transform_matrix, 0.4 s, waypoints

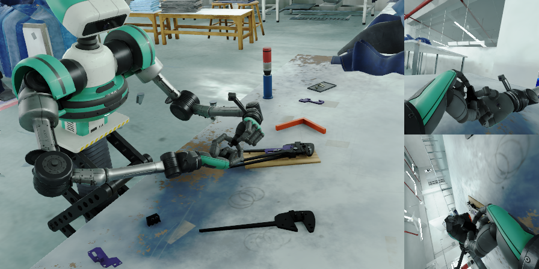R 561 68 118, 20 88 42, 67 19 -72, 8, tips 17 32 106, 18 64 107, 6 45 62, -10 43 56, -22 41 51. L 567 47 114, -18 -89 -42, -73 41 -55, 19, tips 16 -23 106, 17 -70 107, 6 -43 65, -10 -40 58, -21 -41 52. Base. Camera 1123 -990 720, -49 76 -43, 86 51 -9
right matrix: 0.711 0.673 0.204 0.561 -0.430 0.187 0.883 0.068 0.557 -0.715 0.422 0.118; gripper: 0.008; thumb: 0.017 0.032 0.106; index: 0.018 0.064 0.107; middle: 0.006 0.045 0.062; ring: -0.010 0.043 0.056; little: -0.022 0.041 0.051
left matrix: -0.659 -0.730 -0.181 0.567 -0.207 0.407 -0.889 0.047 0.723 -0.548 -0.420 0.114; gripper: 0.019; thumb: 0.016 -0.023 0.106; index: 0.017 -0.070 0.107; middle: 0.006 -0.043 0.065; ring: -0.010 -0.040 0.058; little: -0.021 -0.041 0.052
base: 0.000 0.000 0.000

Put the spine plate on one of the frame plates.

right matrix: 0.710 0.674 0.204 0.561 -0.430 0.186 0.883 0.068 0.557 -0.715 0.422 0.118; gripper: 0.007; thumb: 0.017 0.031 0.106; index: 0.018 0.065 0.107; little: -0.021 0.041 0.051
left matrix: -0.658 -0.731 -0.181 0.566 -0.208 0.407 -0.889 0.047 0.724 -0.548 -0.420 0.114; gripper: 0.004; thumb: 0.017 -0.031 0.104; index: 0.018 -0.060 0.104; middle: 0.006 -0.044 0.063; ring: -0.010 -0.043 0.056; little: -0.022 -0.042 0.051
